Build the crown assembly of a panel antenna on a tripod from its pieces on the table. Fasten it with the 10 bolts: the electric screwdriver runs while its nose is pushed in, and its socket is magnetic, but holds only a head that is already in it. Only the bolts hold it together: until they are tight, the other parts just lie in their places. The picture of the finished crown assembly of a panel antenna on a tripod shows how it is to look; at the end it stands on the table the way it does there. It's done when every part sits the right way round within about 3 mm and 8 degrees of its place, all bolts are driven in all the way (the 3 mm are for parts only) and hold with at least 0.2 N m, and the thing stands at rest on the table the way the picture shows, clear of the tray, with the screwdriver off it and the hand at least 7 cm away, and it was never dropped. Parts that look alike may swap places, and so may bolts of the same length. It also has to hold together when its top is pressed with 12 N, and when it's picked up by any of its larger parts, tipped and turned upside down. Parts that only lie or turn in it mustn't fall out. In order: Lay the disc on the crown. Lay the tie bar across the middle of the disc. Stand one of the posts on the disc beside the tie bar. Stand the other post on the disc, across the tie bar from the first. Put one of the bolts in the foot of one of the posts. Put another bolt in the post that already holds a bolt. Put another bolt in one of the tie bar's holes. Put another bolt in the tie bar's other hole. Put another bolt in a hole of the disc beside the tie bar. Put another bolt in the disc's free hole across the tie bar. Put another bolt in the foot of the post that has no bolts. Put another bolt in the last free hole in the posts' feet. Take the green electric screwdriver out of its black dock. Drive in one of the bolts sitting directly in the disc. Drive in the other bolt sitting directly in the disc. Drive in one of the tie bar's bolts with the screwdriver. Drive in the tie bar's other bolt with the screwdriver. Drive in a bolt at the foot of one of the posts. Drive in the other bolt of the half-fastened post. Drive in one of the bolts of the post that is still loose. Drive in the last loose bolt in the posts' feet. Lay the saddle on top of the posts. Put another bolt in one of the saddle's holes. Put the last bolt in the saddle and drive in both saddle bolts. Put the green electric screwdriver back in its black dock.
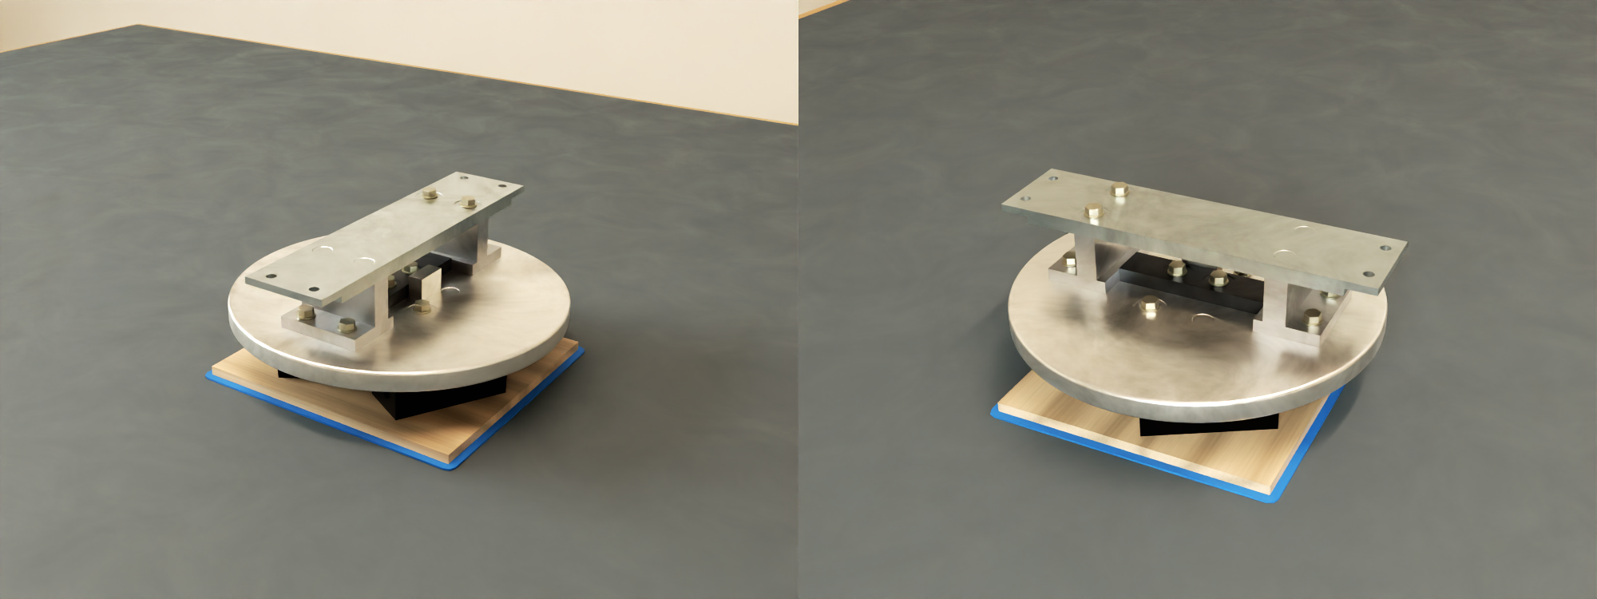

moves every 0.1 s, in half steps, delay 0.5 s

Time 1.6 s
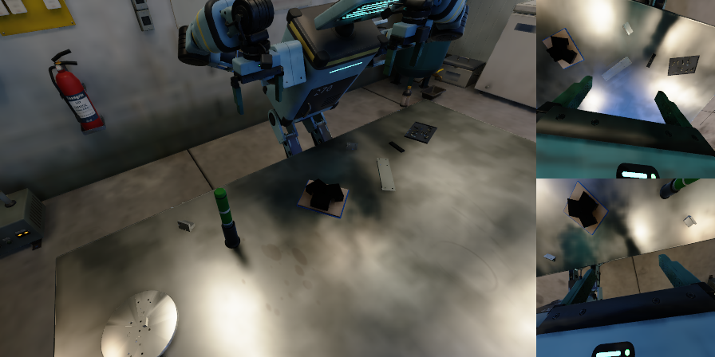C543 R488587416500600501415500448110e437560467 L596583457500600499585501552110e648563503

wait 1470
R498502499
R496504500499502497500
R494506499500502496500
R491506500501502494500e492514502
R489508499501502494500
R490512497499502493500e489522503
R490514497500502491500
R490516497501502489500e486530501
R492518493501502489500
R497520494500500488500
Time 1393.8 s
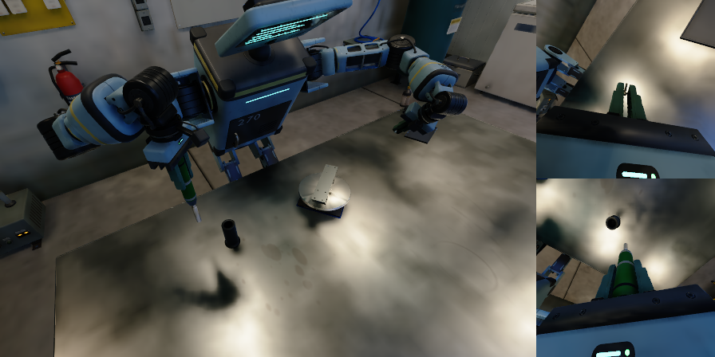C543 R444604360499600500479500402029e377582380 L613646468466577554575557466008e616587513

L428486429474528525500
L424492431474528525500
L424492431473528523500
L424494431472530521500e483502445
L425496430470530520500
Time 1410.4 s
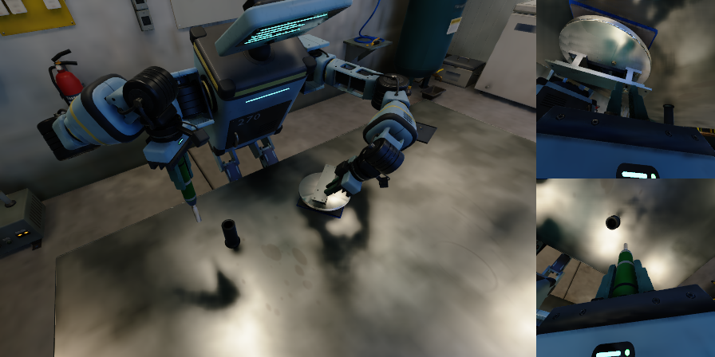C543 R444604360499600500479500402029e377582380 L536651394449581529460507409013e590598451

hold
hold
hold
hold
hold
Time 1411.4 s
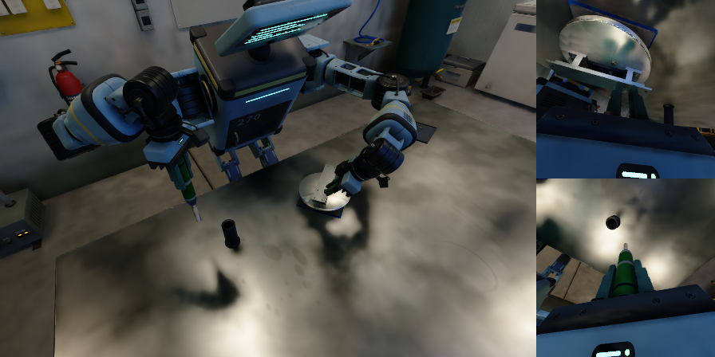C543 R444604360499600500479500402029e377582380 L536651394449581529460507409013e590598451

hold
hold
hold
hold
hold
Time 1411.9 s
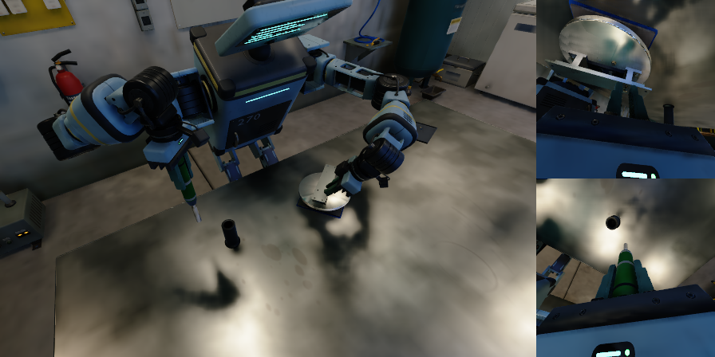C543 R444604360499600500479500402029e377582380 L536651394449581529460507409013e590598451

hold
hold
hold
hold
hold
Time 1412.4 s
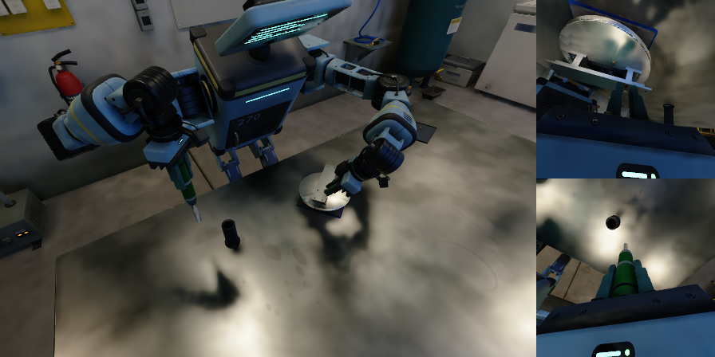C543 R444604360499600500479500402029e377582380 L536651394449581529460507409013e590598451

hold
hold
hold
hold
hold
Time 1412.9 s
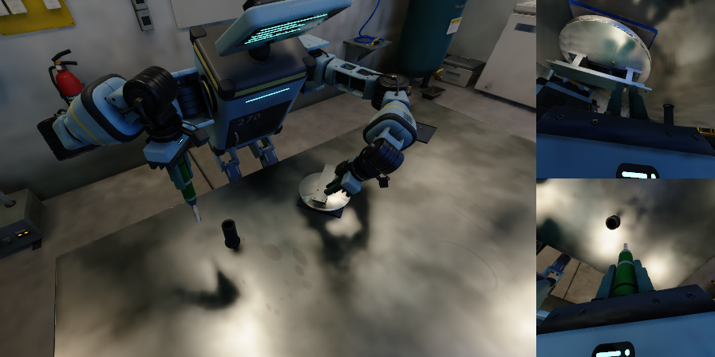C543 R444604360499600500479500402029e377582380 L536651394449581529460507409013e590598451

hold
hold
hold
hold
hold
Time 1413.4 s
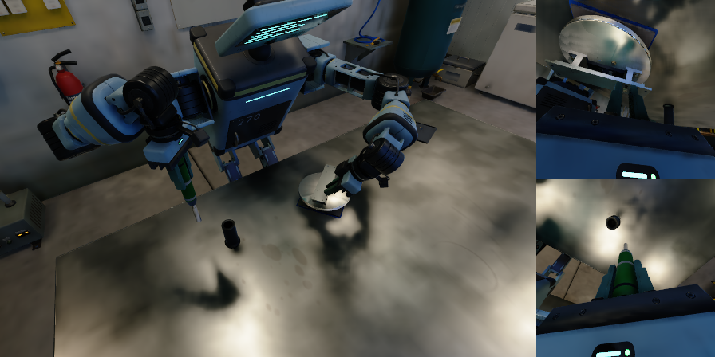C543 R444604360499600500479500402029e377582380 L536651394449581529460507409013e590598451

hold
hold
hold
hold
hold
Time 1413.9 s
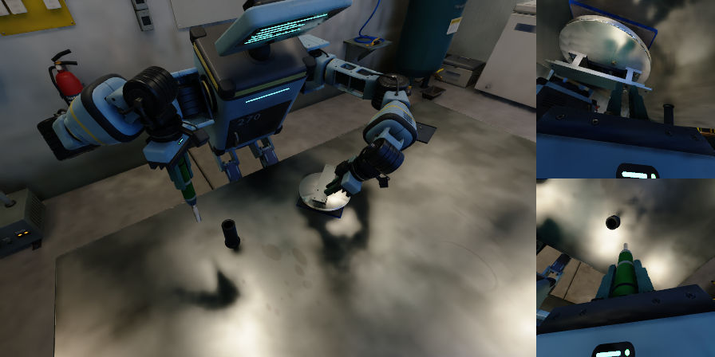C543 R444604360499600500479500402029e377582380 L536651394449581529460507409013e590598451

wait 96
L500498500
L500492500
L502484504
L512480511504498498500
L525476521508494493500
L540478537513488489500
L556480552518484486500
L570486559520482483500
L576490566523480479500
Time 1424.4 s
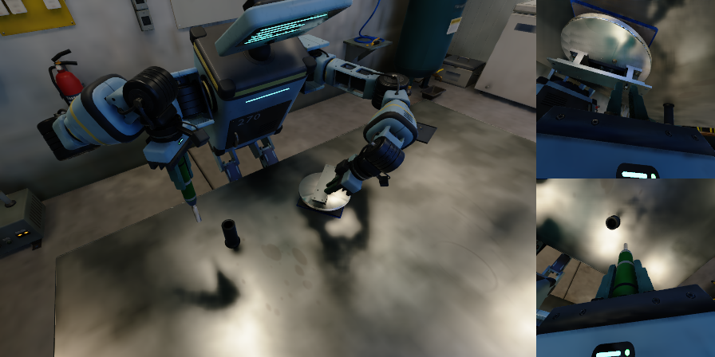C543 R444604360499600500479500402029e377582380 L537649395449581529460507409013e590598452

L579494568524478478500
L578494570524478478500
L578496570522478477500
L578498573521478475500
L578500573521480475500e526480559
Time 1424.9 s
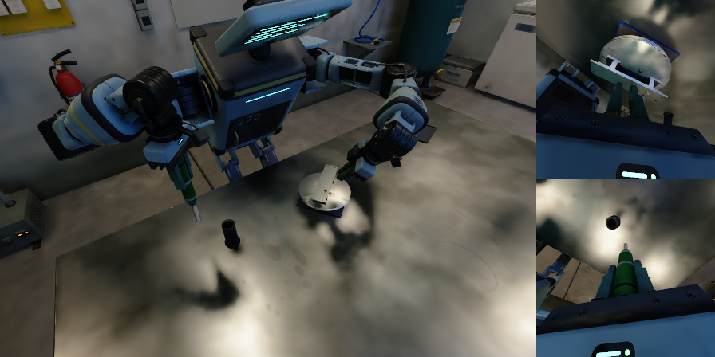C543 R444604360499600500479500402029e377582380 L549644405455583534473523407013e598592460

L579500575521480475504
L578502573519478474500
L578504573519478474500
L576506569517480473500
L576506569517480473500
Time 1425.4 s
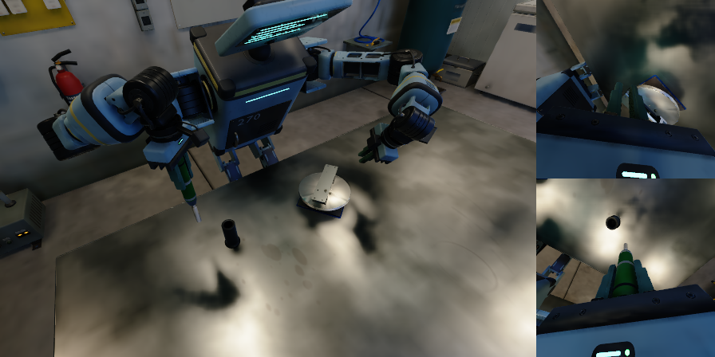C543 R444604360499600500479500402029e377582380 L571642425465583542500545411013e608587476

L576508569516478472500e509494552
L576510569514480471500
L578510570514480471500
L579508571514480471500
L581510569513480469500
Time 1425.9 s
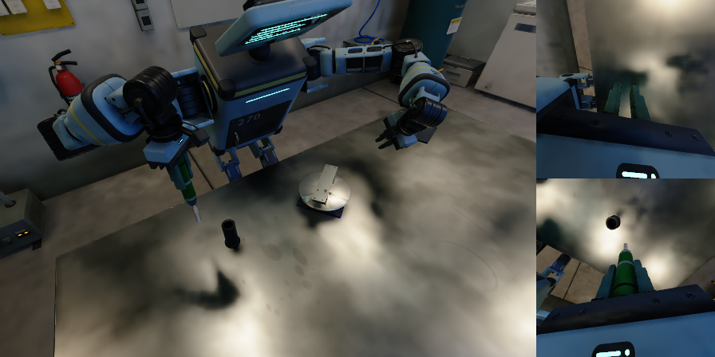C543 R444604360499600500479500402029e377582380 L592643445475583551530556423017e613585493

L582510568513480469500e501502543
L577512567511480468500
L575514567511482468500
L573518569509482467500
L576520569508482469500
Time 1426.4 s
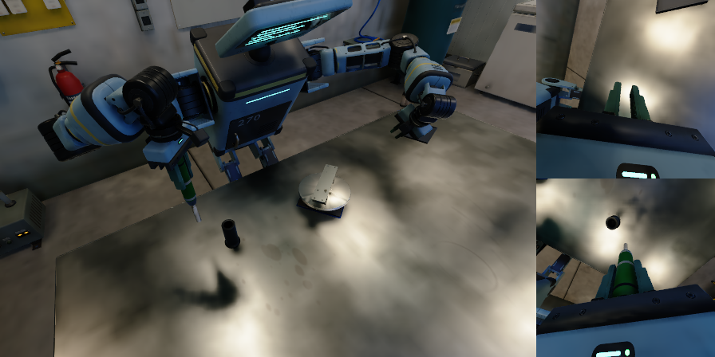C543 R444604360499600500479500402029e377582380 L611645462485581557557554438017e616585507

L578522570507482468500e496508532
Re498494503 L577520567507484468500
L576516569507484468500
L573516566505484469500
L563526556503486472500
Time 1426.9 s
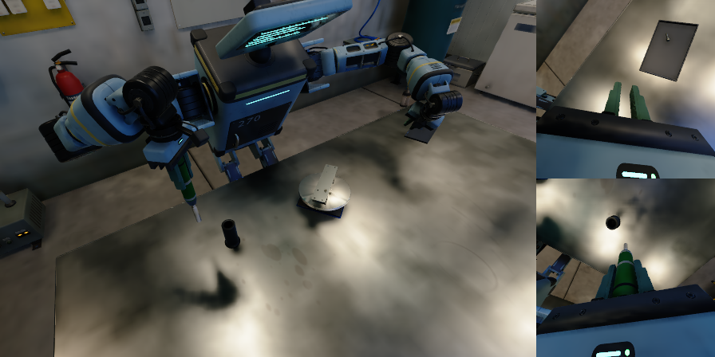C543 R444604360499600500479500402029e377583380 L634649483498577564583538459017e616587519

L551532542502490477500
L534532528502494484500
L521528515502498491500
L509522504501500496500
L503516500
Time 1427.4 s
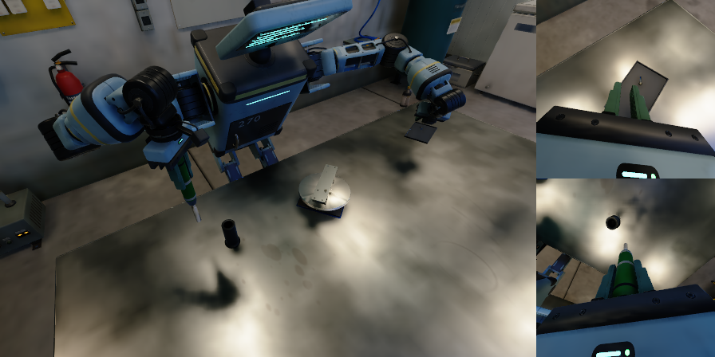C543 R444604360499600500479500402029e377582380 L655654502508572569596513476017e615590527

L498508499
hold
hold
hold
hold
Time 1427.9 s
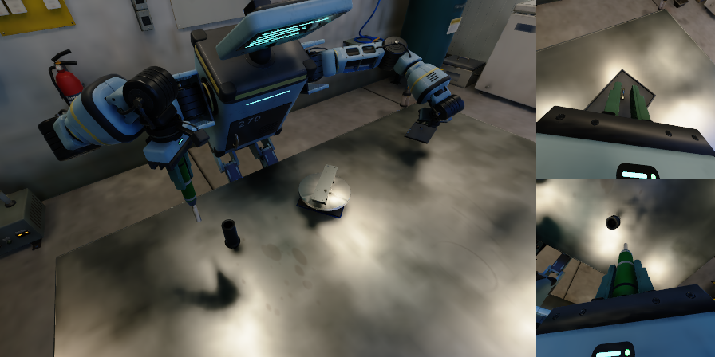C543 R444604360499600500479500402029e377582380 L663662509513569571598501481017e615593527

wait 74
L500502500
L503508500
L503516500
L501522498e502514494
L500524500
L500518500
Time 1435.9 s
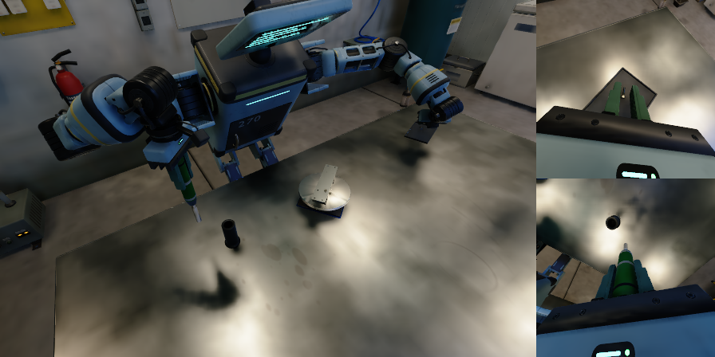C543 R444604360499600500479500402029e377582380 L663663509513569571598501481017e615593527

L501510498
L500506500
hold
L499500502500498500483
hold
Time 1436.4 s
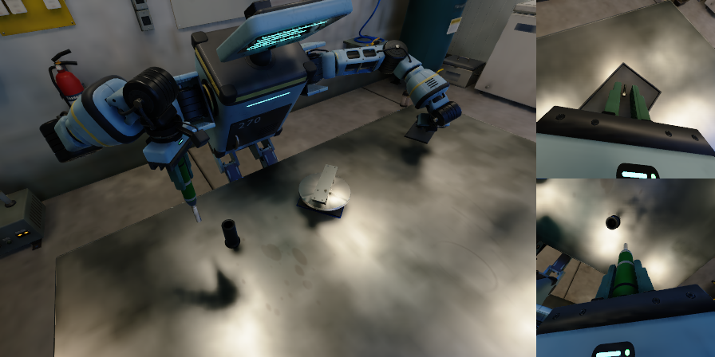C543 R444604360499600500479500402029e377583380 L664668509513569571598501481017e616596525

hold
hold
hold
hold
hold
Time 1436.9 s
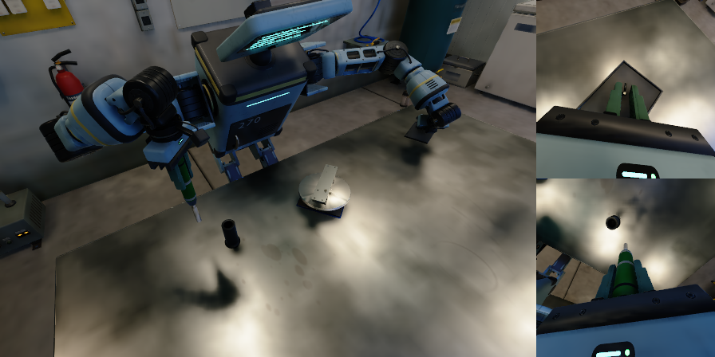C543 R444604360499600500479500402029e377583380 L664669509513569571598501482009e616596524

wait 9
L500494500
L500486500500502500500
L495474496499504502500e497502518
L489466492500508507500
L474462481500520517500
L460462470499532524500
L445468460499544532500
L435472447499554539500
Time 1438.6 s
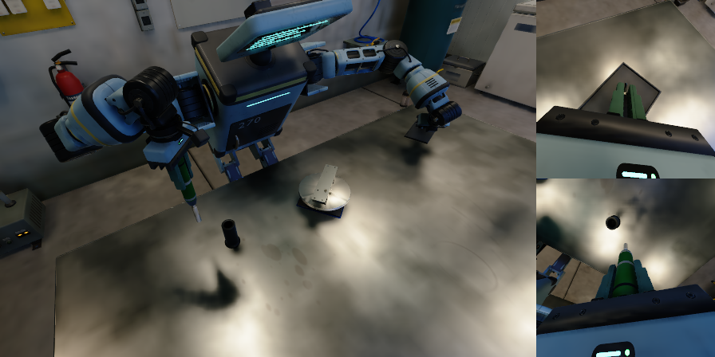C543 R444604360499600500479500402029e377583380 L663667508513569571598501481008e616596525

L428476442501558543500
L426480443501562543500
L426482443502564541500
L427484441503564540500e503482482
L427484441506566536500
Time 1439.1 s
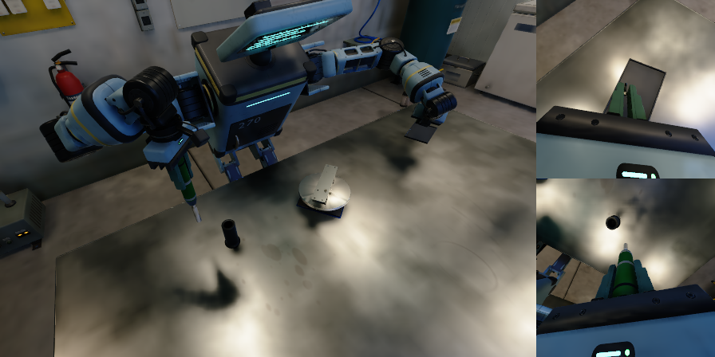C543 R444604360499600500479500402029e377583380 L655658502517572567589517458008e614595532

L425480440507568535500
L425482440508566533500
L425482440506566532500e505476456
Re501504498 L425484440509570529500e502468450
L425486437510570527500
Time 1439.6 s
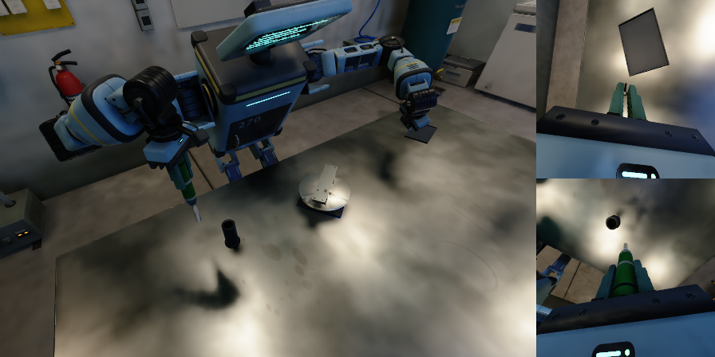C543 R444604360499600500479500402029e377583380 L635652486525580555539544419008e614592531

L426488438511570526500e496470438
L429486438511570523500
L429490441513570519500
L427490437514572518500
L426492438514572515500e483476423
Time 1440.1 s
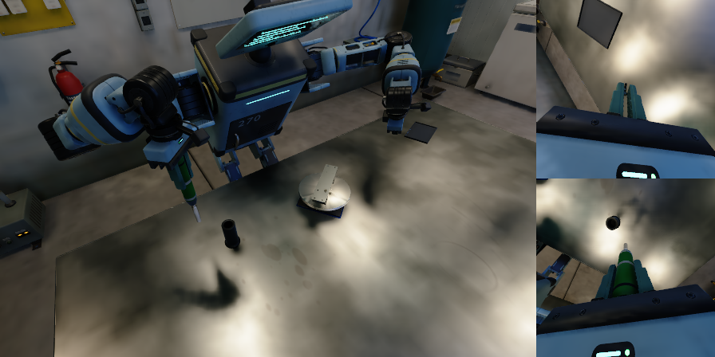C543 R444604360499600500479500402029e377582380 L615647469532585542469552420008e616585519

L426488438514572515500
L428488439516572512500
L428490439516572509500e467480421
L425492440517572507500
L423492439519572504500
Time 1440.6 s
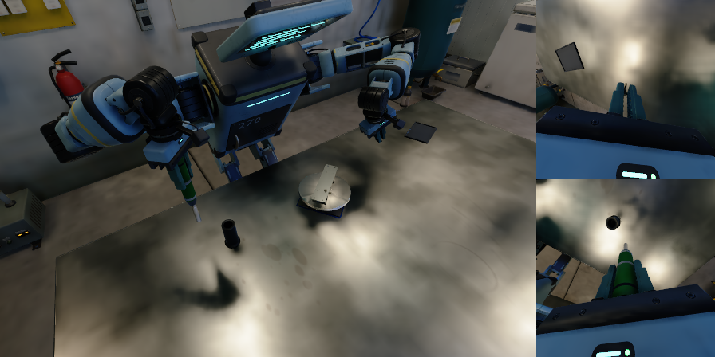C543 R444604360499600500479500402029e377584380 L592644450540587527416547473008e614579500

L425496437519572501500
L426498438520572500500e447490426
L428500439520572497500
L425502440521572495500
L425500440522572494500
